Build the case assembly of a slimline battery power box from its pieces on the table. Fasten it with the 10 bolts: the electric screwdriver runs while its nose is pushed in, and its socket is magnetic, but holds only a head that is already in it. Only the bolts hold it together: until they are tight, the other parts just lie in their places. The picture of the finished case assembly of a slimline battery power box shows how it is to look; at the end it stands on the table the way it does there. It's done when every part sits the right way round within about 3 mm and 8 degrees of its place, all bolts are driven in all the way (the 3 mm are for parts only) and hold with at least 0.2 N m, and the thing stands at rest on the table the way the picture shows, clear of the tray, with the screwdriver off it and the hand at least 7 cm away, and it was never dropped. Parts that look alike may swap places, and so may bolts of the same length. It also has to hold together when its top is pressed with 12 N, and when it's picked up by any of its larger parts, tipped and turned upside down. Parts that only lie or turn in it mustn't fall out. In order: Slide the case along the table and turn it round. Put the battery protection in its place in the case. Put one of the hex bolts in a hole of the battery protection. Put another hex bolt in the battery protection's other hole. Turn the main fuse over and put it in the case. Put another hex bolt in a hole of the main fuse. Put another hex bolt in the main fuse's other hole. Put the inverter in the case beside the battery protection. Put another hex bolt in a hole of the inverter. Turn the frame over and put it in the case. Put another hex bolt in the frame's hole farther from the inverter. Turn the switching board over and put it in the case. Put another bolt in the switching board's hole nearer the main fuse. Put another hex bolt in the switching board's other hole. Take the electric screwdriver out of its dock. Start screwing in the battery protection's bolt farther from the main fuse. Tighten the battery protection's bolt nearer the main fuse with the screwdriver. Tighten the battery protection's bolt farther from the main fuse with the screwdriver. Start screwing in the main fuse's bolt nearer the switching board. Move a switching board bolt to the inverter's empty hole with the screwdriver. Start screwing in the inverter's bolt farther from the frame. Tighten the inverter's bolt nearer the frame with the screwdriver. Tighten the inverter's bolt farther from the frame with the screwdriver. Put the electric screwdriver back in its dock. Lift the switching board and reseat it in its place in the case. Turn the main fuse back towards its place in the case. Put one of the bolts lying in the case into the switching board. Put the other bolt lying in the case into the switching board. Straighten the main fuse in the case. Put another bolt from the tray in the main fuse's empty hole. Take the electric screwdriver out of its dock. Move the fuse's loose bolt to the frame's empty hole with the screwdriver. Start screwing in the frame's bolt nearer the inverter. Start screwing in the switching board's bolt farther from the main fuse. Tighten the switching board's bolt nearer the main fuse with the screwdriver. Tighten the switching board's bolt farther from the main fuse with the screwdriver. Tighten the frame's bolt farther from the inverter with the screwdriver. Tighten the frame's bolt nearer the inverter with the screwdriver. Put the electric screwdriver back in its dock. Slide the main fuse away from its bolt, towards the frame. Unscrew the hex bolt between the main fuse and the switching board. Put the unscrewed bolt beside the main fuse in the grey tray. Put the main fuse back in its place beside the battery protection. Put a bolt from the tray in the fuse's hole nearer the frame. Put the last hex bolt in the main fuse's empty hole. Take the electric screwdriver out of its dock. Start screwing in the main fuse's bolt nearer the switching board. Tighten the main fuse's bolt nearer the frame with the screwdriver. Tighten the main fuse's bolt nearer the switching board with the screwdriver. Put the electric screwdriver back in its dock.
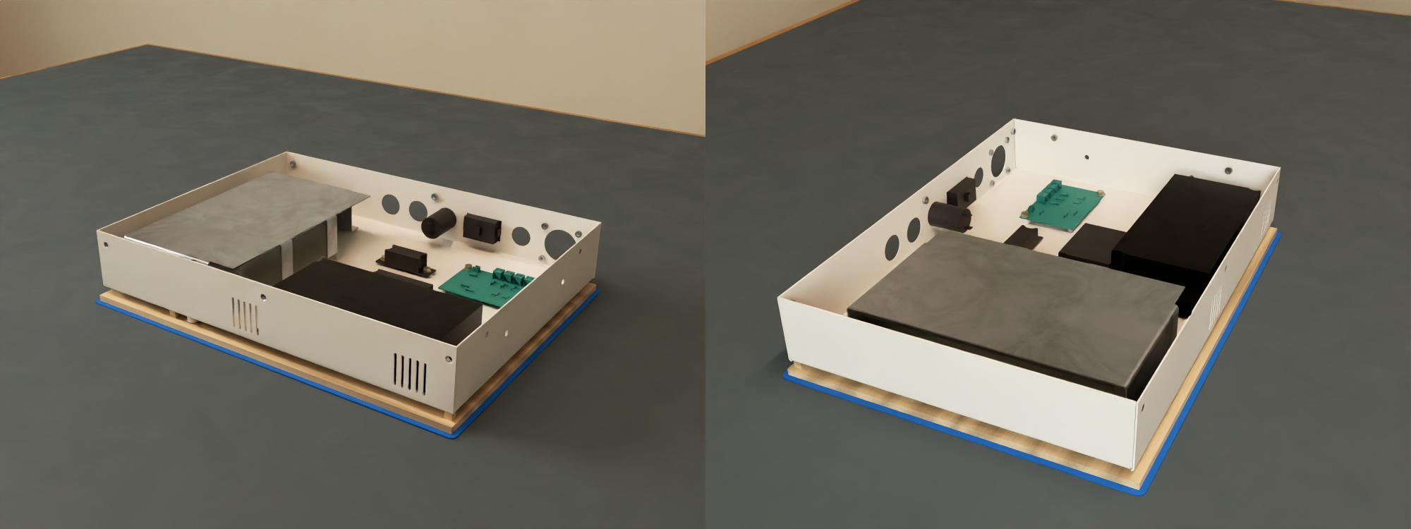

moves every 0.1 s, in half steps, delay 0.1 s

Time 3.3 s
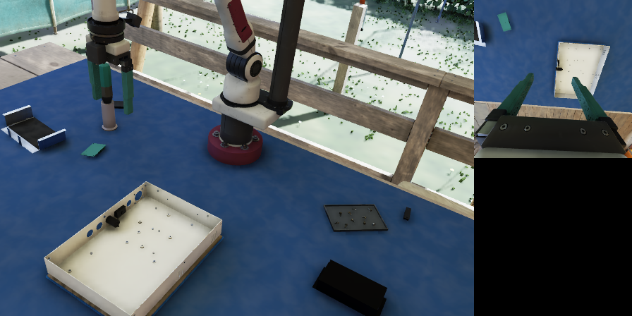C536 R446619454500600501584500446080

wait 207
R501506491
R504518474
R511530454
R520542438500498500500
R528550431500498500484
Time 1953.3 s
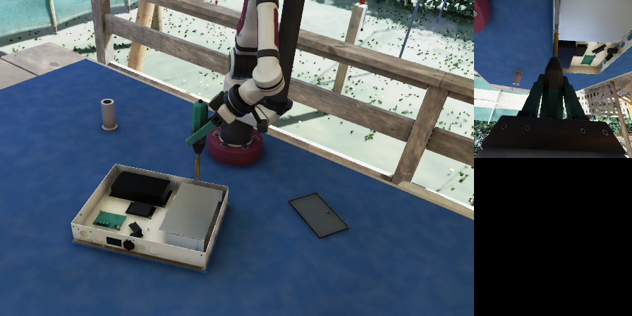C536 R488646469438576517474500403034

hold
hold
hold
hold
hold
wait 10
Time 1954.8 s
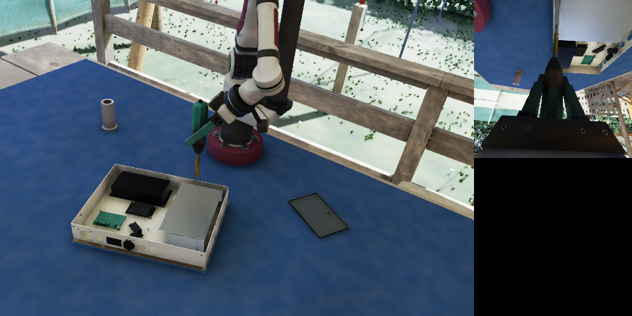C536 R488646469438576517474500403034

hold
hold
hold
hold
hold
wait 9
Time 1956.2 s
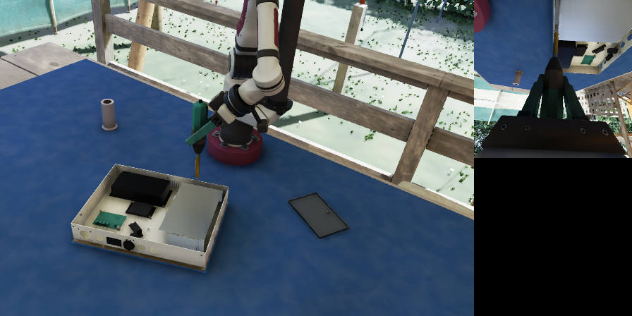C536 R488646469438576517474500403034

hold
hold
hold
hold
hold
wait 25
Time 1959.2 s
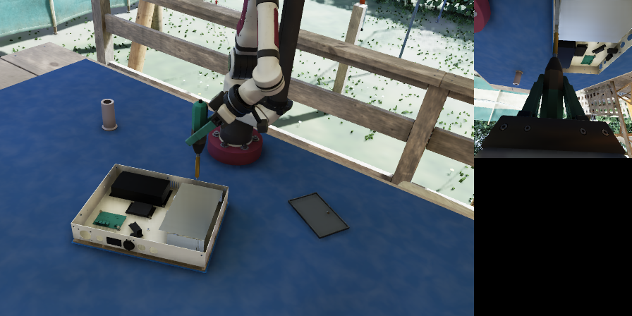C536 R488646469438576517474500403034

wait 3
R501502498
R500506497500500503500
R500512497502498504500
R501520498
R502520501500500500500
R500512503
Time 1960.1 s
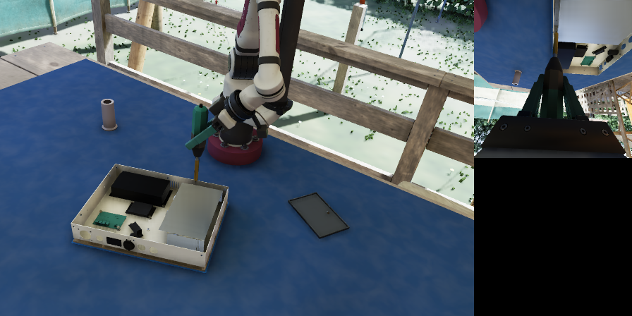C536 R488650469436575517475500403034

R500504503
R500502503
hold
hold
hold
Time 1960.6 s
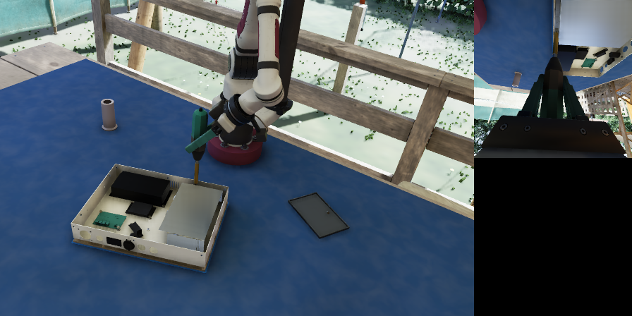C536 R488652470436575517474500403034

hold
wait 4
R500500500
R500502500
R501502498
R501504498
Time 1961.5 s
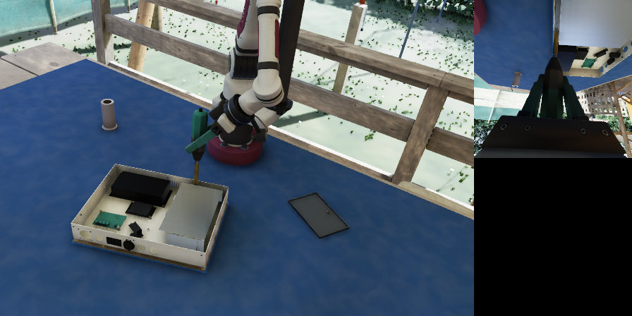C536 R487652470436575517474500403034

R501504498
R500504500
R500504500
R500506500
R501506498
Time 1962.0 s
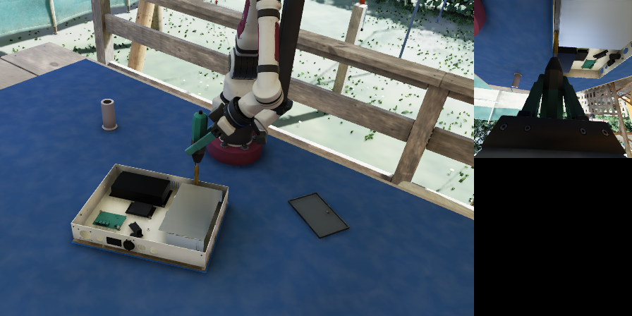C536 R487654469436575517474500403034

R501504498
R500504500
R502506501
hold
R501502498
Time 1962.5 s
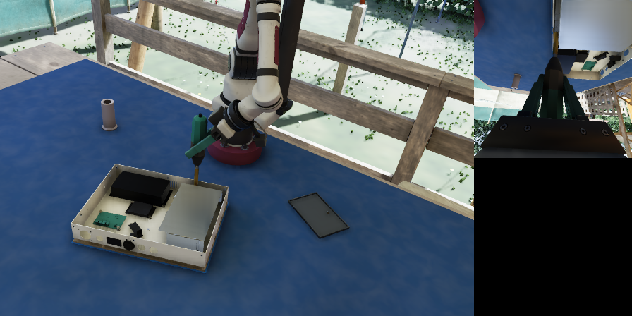C536 R488656469436575517474500403034

R500500500
hold
hold
hold
hold
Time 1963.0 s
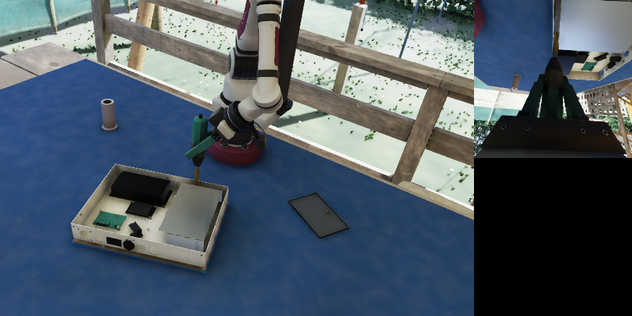C536 R488656469436575517474500403034

hold
hold
hold
hold
hold
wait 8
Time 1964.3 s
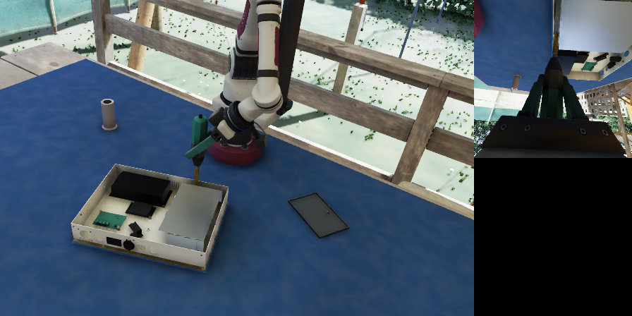C536 R488656469436575517474500403034

hold
hold
hold
hold
hold
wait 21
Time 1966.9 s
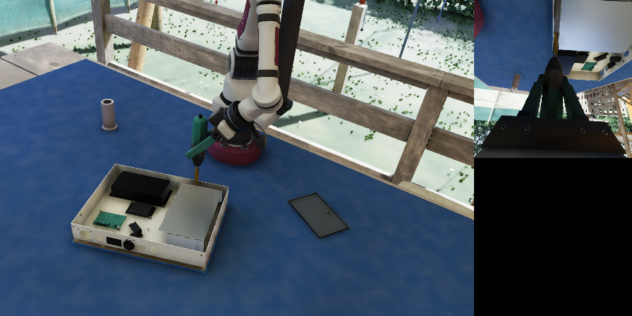C536 R488656469436575517474500403034

hold
hold
hold
hold
hold
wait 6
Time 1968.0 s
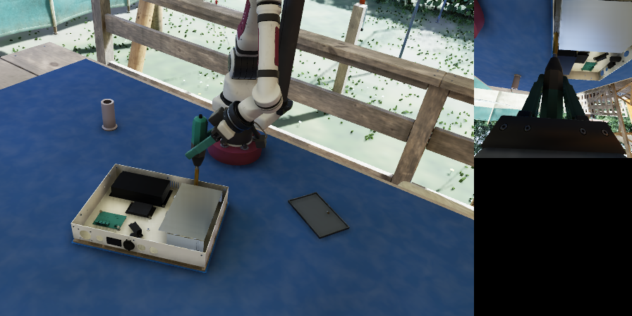C536 R488656469436575517474500403034

hold
hold
hold
hold
hold
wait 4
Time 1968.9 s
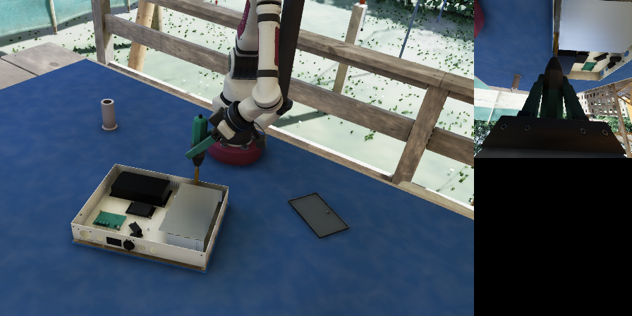C536 R488656469436575517474500403034

hold
hold
hold
hold
hold
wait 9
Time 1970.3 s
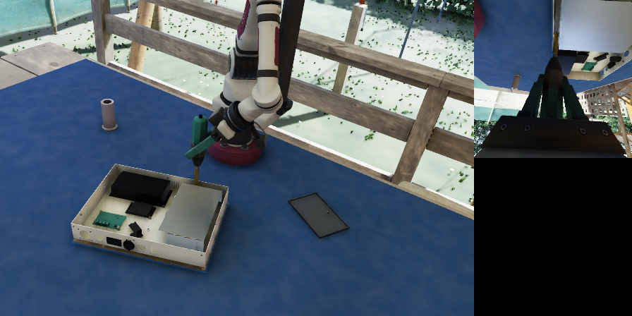C536 R488656469436575517474500403034

hold
hold
hold
hold
hold
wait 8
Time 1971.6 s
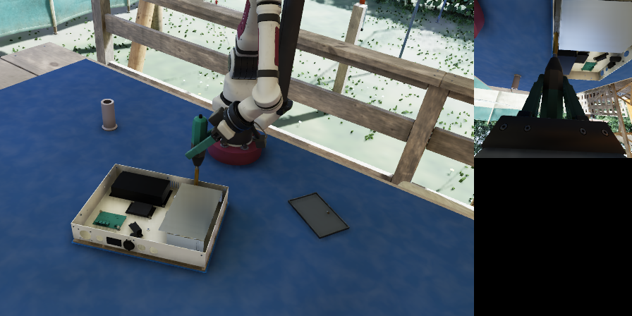C536 R488656469436575517474500403034

hold
hold
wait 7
R500502497
R501508496
R500512497
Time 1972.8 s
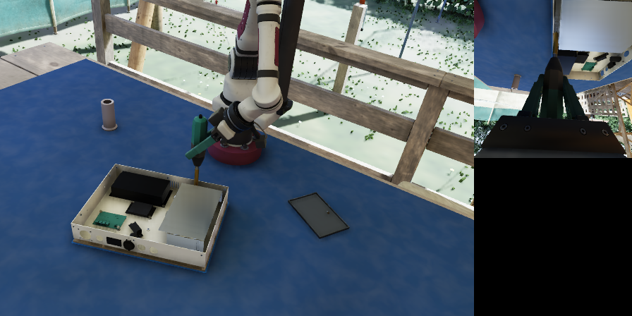C536 R488657469436575517474500403034

R501512498
R501508498
hold
hold
R500498500
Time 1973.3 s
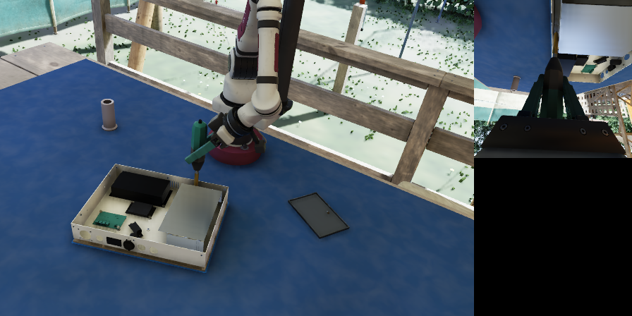C536 R488659469436575517474500403034

hold
hold
hold
hold
hold
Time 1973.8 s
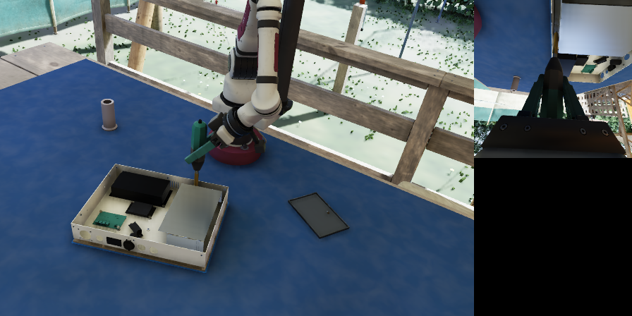C536 R488659469436575517474500403034

R502500501
hold
R503502500
R501502498
R500502500
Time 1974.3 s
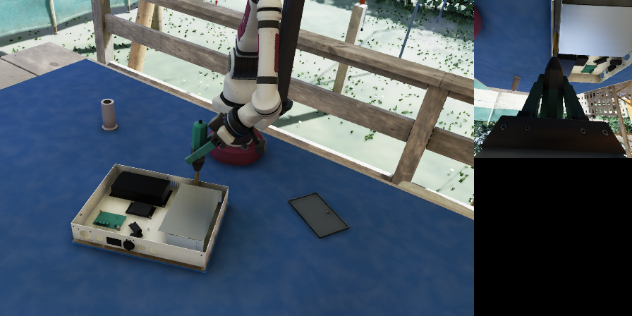C536 R488660469436575517474500403034

R500502500
R500504500
R500498500
hold
hold
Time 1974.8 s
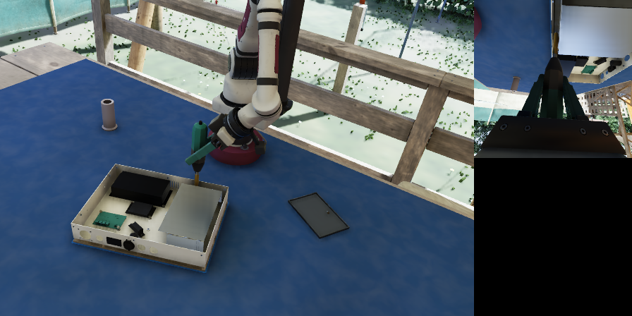C536 R488660469436575517474500403034

hold
hold
hold
hold
hold
